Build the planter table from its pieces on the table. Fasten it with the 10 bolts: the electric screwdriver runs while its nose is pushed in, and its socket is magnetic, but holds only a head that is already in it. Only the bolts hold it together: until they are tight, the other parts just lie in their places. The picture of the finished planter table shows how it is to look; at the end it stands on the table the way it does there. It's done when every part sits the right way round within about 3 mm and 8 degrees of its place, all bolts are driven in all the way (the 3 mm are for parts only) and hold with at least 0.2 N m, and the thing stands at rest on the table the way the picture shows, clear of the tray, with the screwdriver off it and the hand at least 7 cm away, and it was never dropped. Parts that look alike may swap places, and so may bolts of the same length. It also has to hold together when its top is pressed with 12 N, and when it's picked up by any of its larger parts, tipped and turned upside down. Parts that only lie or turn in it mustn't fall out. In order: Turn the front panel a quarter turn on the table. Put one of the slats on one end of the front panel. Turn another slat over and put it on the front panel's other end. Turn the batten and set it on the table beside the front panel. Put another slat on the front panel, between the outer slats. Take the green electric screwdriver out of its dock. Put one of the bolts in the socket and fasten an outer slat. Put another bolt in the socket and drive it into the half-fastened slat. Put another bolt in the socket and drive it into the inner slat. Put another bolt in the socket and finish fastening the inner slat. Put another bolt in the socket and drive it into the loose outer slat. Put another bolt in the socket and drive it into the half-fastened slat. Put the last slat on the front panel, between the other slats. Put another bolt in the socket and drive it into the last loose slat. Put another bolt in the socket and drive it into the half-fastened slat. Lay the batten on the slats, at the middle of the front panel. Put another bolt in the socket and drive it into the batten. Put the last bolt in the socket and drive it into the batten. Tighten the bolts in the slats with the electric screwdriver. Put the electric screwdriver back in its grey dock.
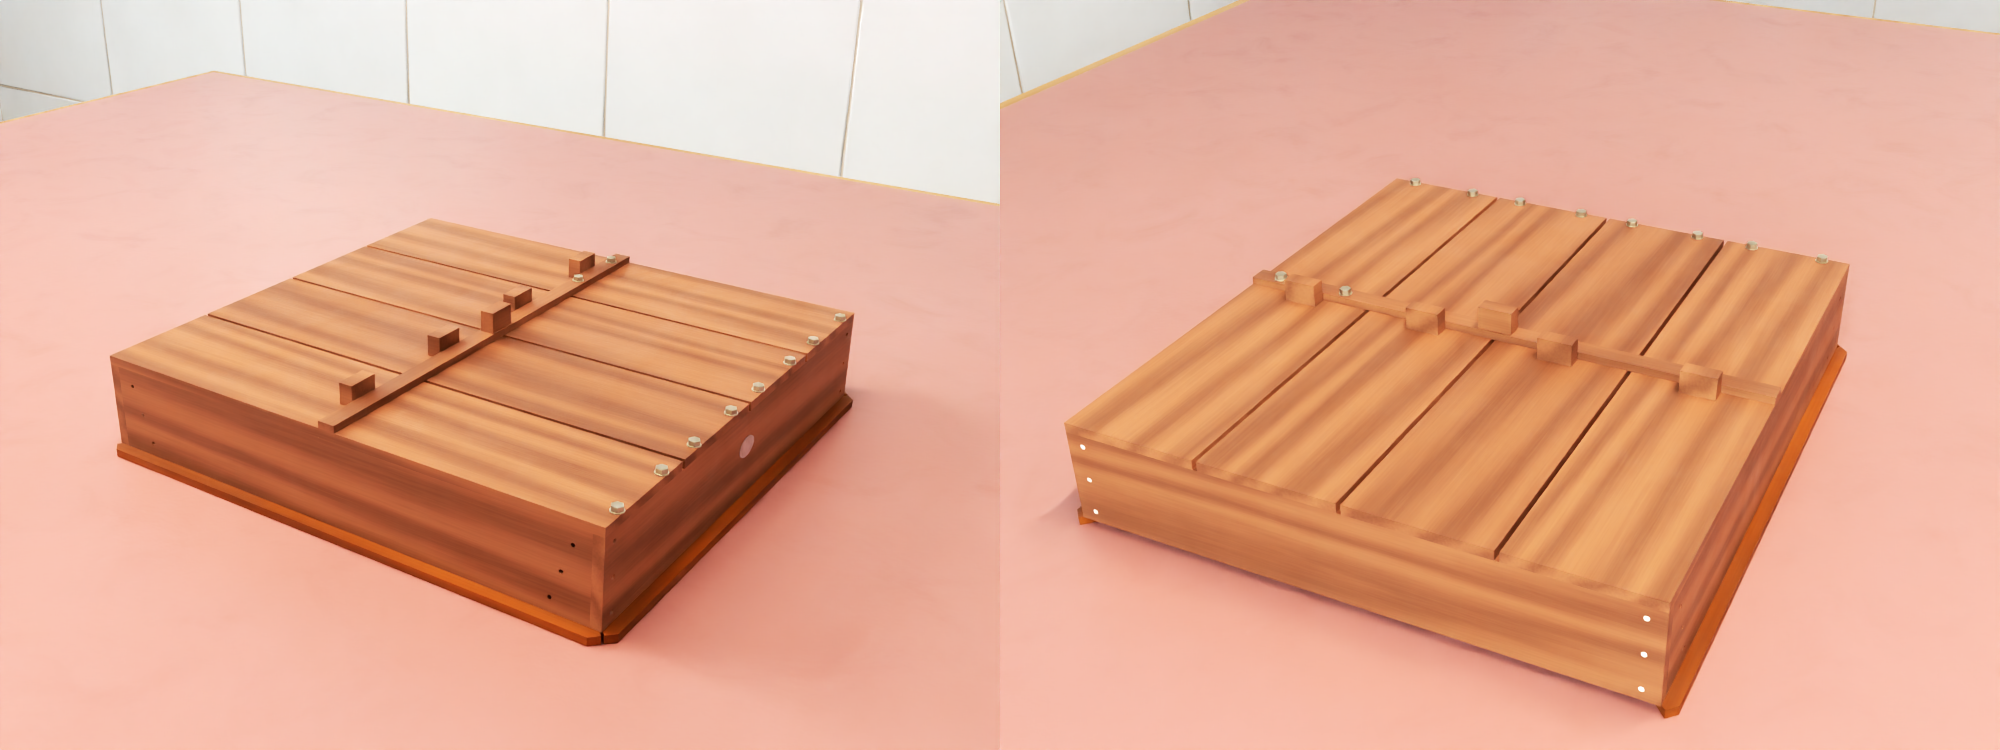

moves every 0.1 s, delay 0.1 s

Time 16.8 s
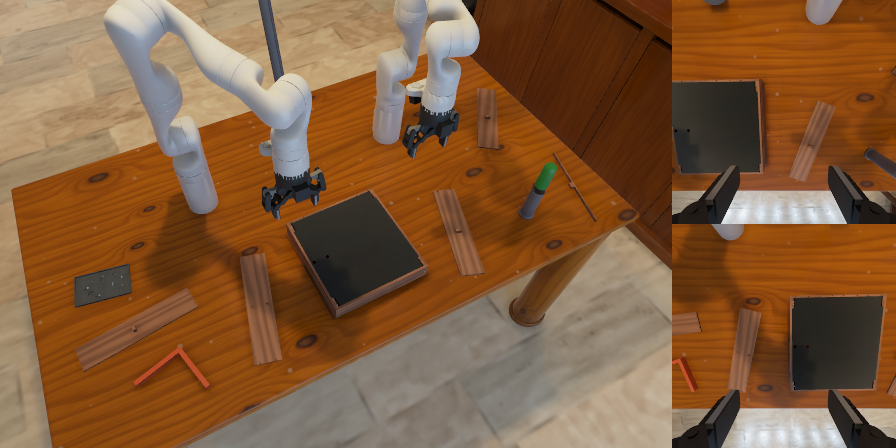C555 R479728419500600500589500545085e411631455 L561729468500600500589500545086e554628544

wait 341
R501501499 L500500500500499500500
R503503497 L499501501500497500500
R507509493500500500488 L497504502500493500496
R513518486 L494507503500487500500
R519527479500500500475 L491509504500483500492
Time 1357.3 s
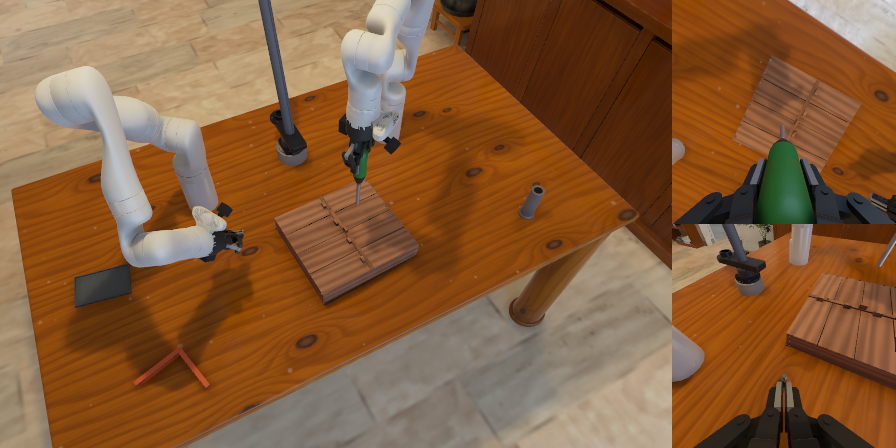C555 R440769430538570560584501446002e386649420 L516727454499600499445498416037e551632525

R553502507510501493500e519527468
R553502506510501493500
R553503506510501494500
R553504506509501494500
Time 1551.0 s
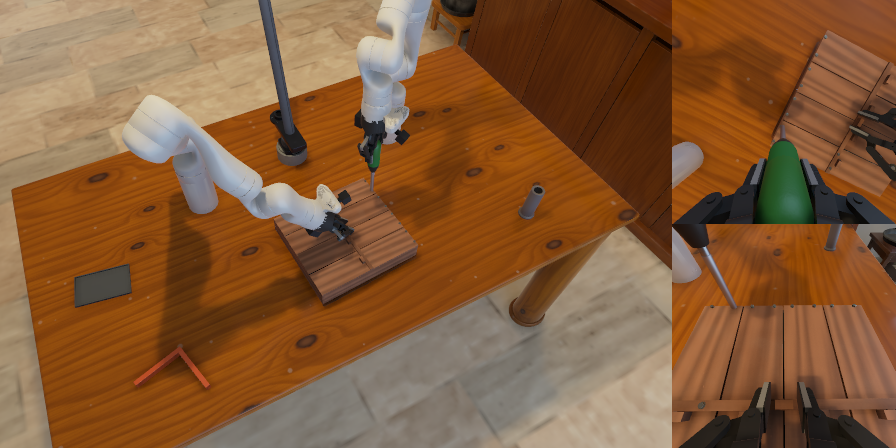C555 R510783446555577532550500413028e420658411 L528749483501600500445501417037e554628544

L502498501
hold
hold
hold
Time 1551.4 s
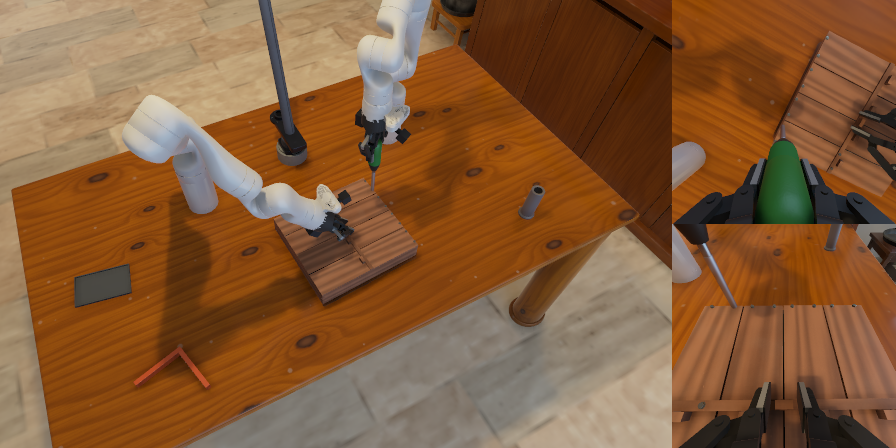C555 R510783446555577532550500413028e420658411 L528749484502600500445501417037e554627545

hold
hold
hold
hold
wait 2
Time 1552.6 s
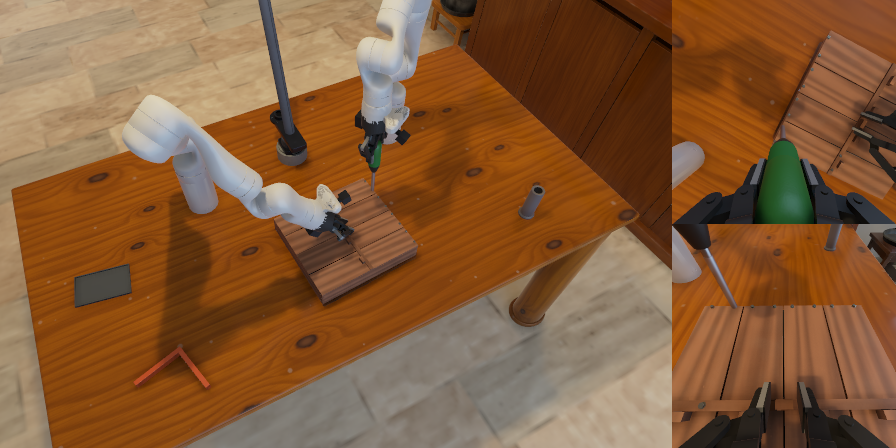C555 R510783446555577532550500413028e420658411 L528750484502600501446502416037e554628544

L499497501
L500497501
hold
hold
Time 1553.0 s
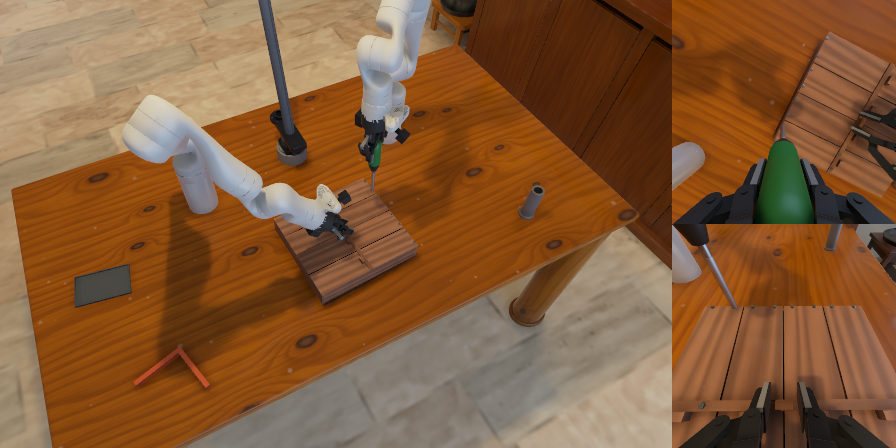C555 R510783446555577532550500413028e420658411 L528749484502600500445501417037e553627545

hold
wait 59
L500498500
L500497500
L500495499
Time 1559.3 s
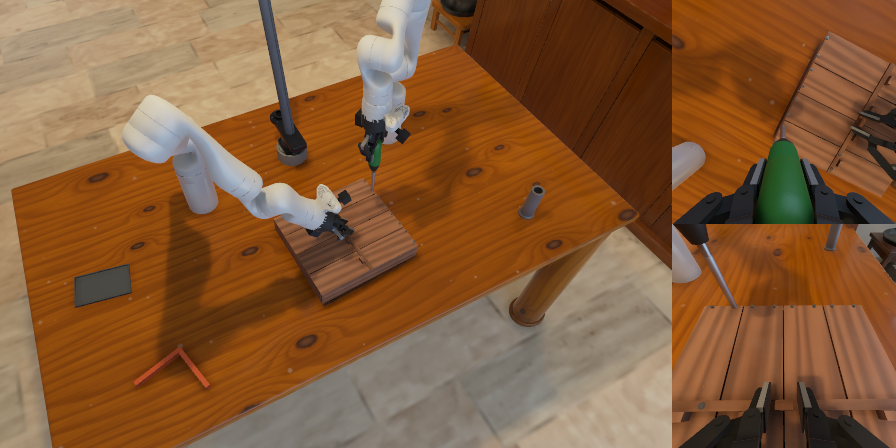C555 R510783446555577532550500413028e420658411 L528749484502600500445501417037e553627545

L500492498
L501492497
L504494494
L508497488e508502490
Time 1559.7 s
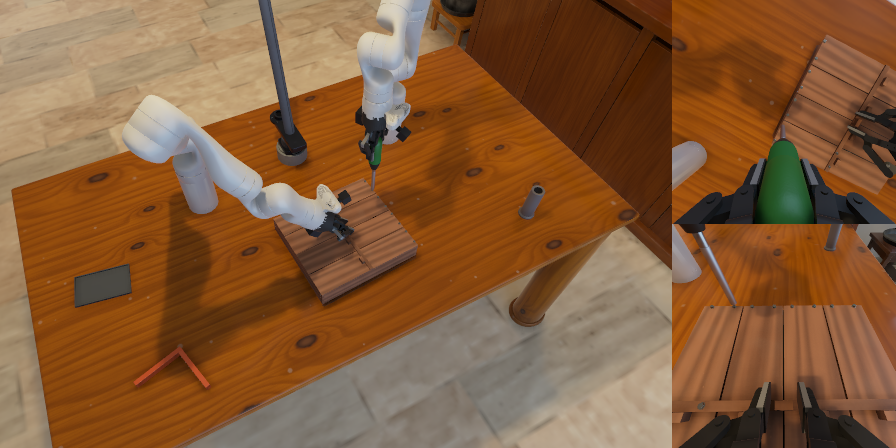C555 R510783446555577532550500413028e420658411 L529746483502600500445501417037e553627546

L510500485
L508502487
L505503492
L501503496
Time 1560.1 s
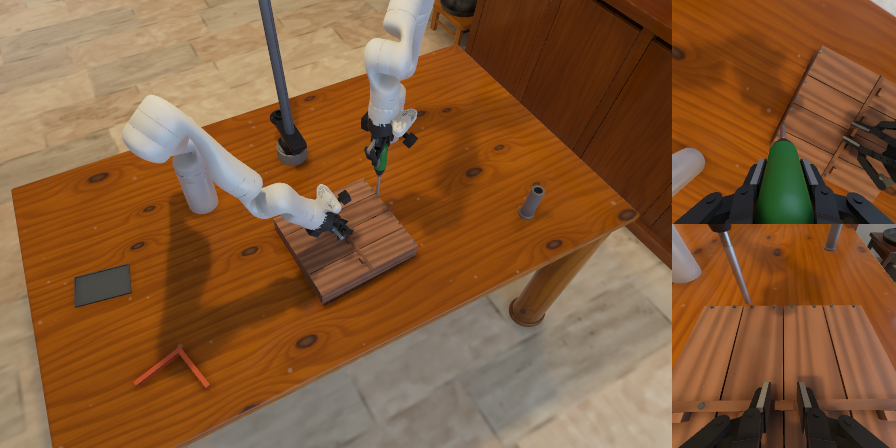C555 R510783446555577532550500413028e420658411 L532747478502600501445502417037e556628541

L499502499
hold
hold
hold
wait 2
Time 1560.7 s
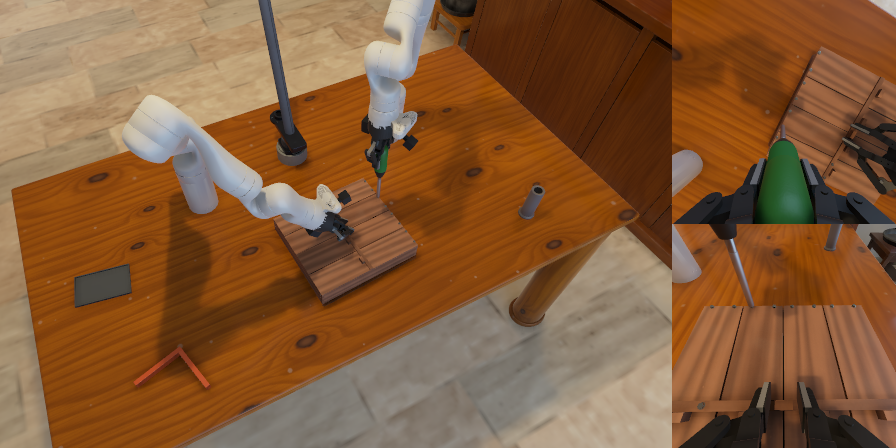C555 R510783446555577532550500413028e420658411 L532748477502600500445501417037e557628540

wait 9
L500500500
hold
L500501500
L500501500
L500501500
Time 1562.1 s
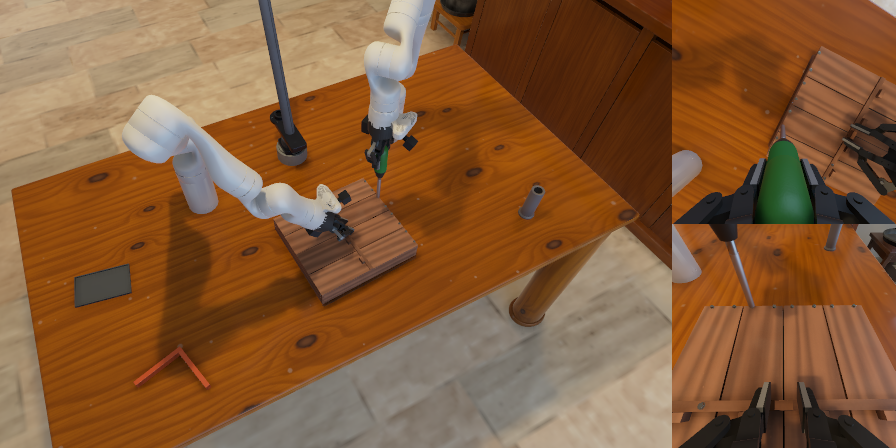C555 R510783446555577532550500413028e420658411 L532748477502600500445501417037e557629539

L500501500
L500504500
L500509501
L500508501
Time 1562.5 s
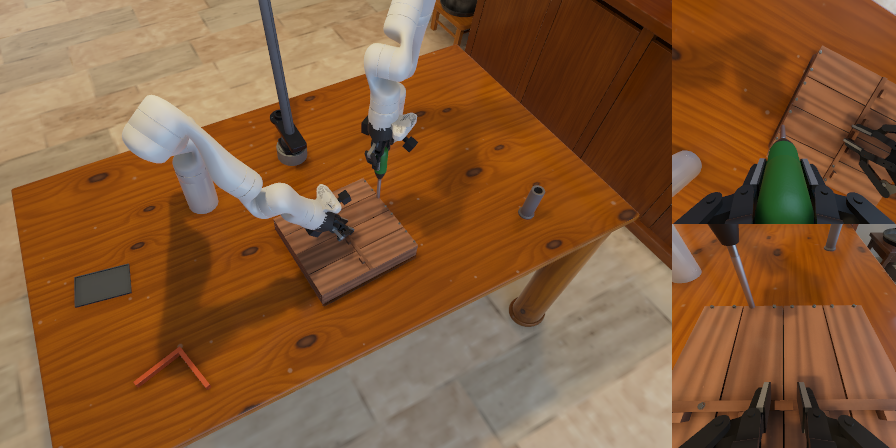C555 R510783446555577532550500413028e420658411 L532749477502600500445502417037e557629539

L500501501
L500497501
L500496500
L500497500
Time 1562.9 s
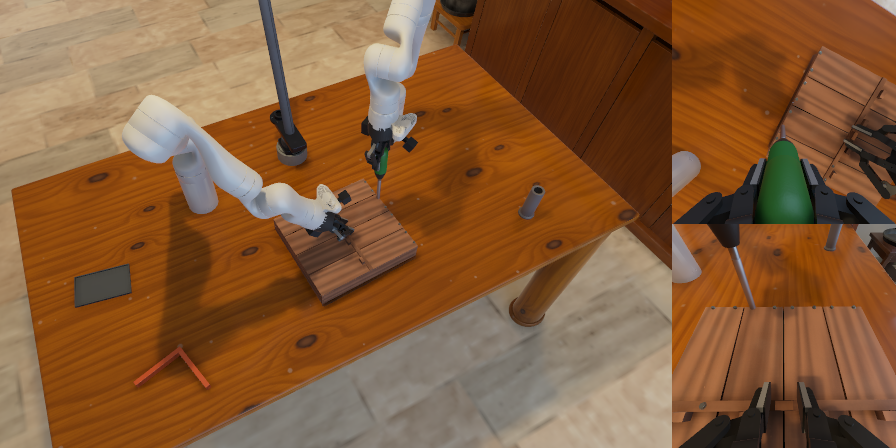C555 R510783446555577532550500413028e420658411 L532749477502600500445501417037e557629539

hold
hold
hold
hold
hold
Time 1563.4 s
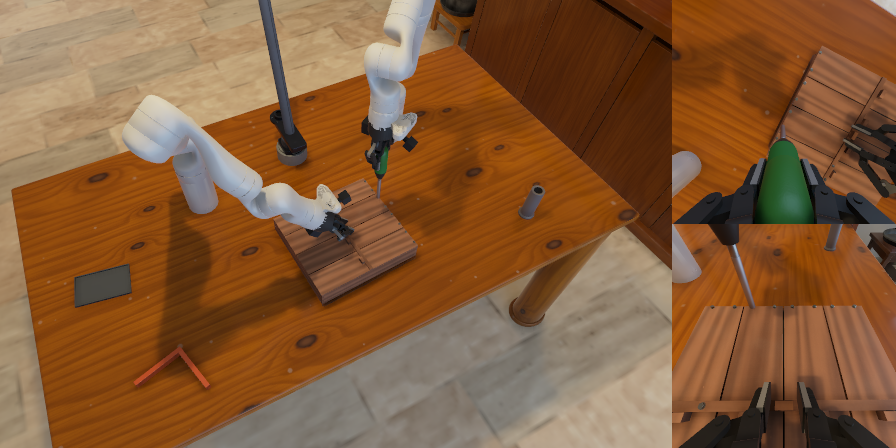C555 R510783446555577532550500413028e420658411 L532749477502600500445501417037e557629539

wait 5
L499504500
L499509500
L500506500
L500499500
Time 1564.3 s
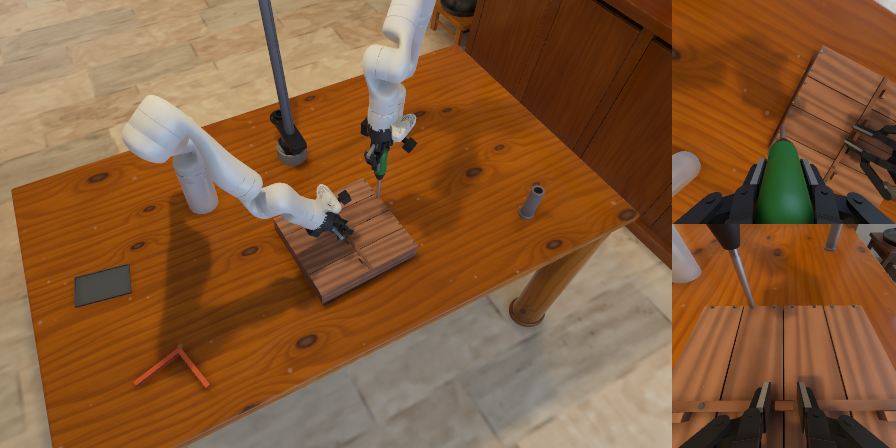C555 R510783446555577532550500413028e420658411 L532750477503600501445502416037e557629538

L500497501
L500498501
L500498500
L500498500
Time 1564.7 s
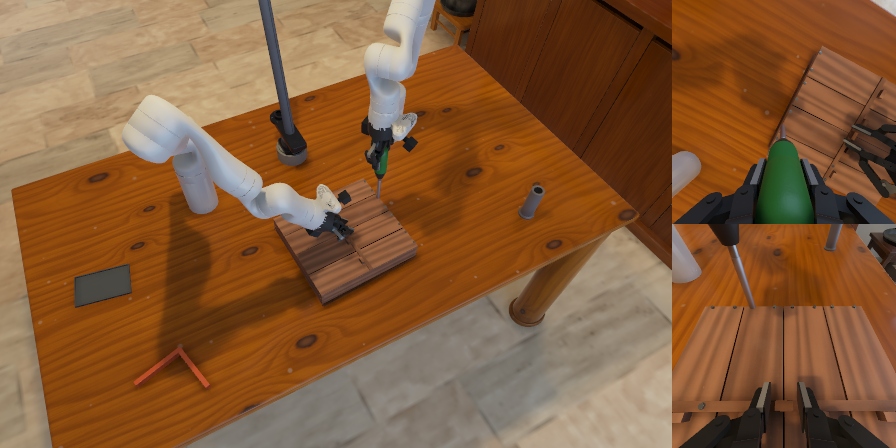C555 R510783446555577532550500413028e420658411 L532749477502600500445501417037e557629539

hold
hold
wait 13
L500498500
L500496500
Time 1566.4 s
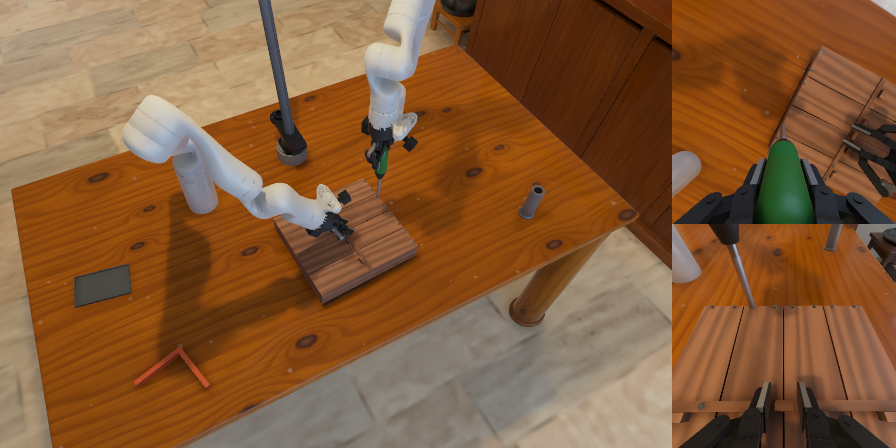C555 R510783446555577532550500413028e420658411 L532749477502600500445501417037e557629539

L500494500
L501493498
L503493495
L506495490
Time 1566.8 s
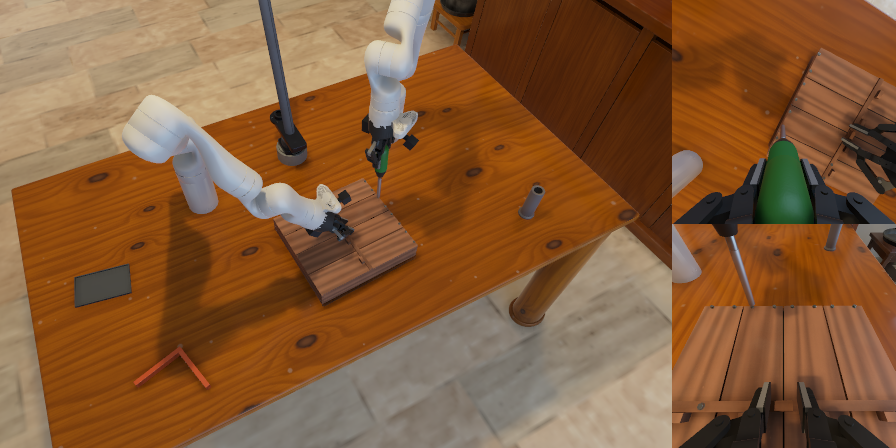C555 R510783446555577532550500413028e420658411 L533747476502600500445501417037e557628540

L509498484
L511501481
L509503484
L505503491
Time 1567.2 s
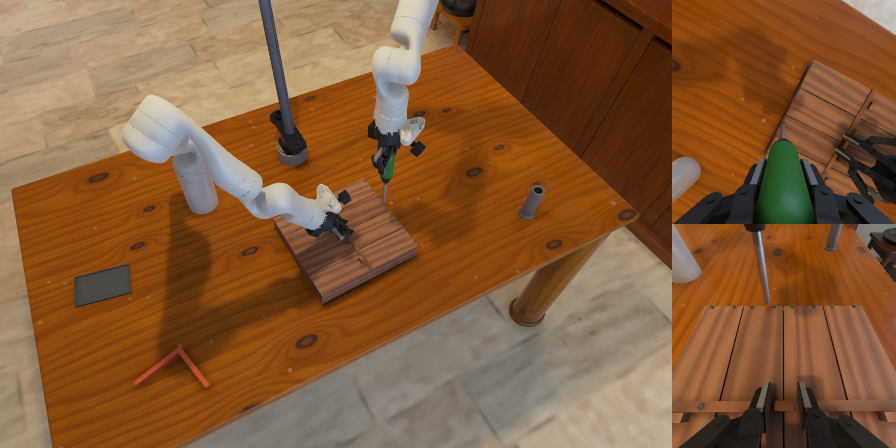C555 R510783446555577532550500413028e420658411 L537747470502600501445502417037e559630535

L502502496
L501501499
L500501500
hold
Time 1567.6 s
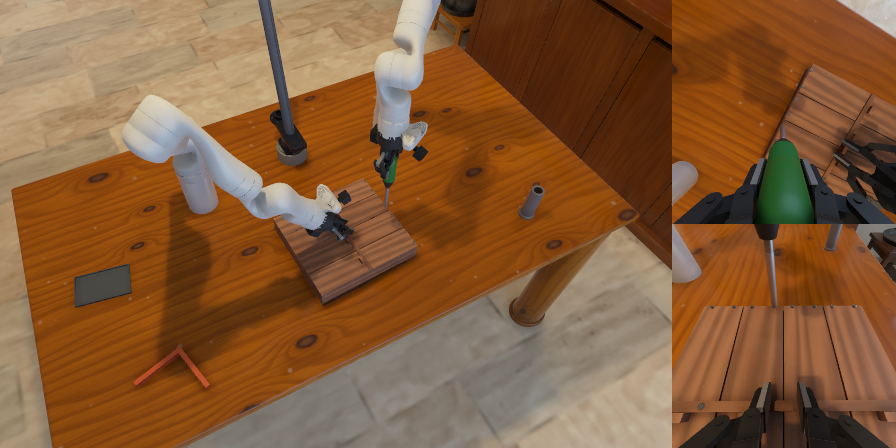C555 R510783446555577532550500413028e420658411 L537748468502600500445501417037e560630533

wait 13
L500499501
hold
hold
hold
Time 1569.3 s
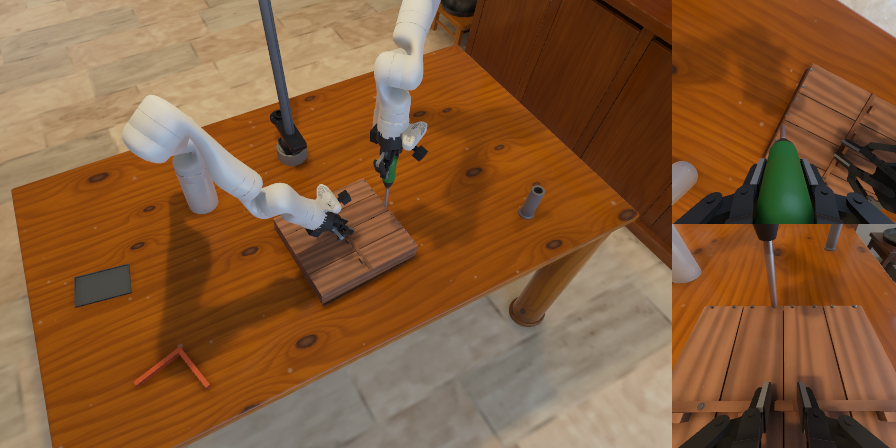C555 R510783446555577532550500413028e420658411 L537748468502600500445501417037e560630533

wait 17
L500501500
hold
L500501501
L500505501
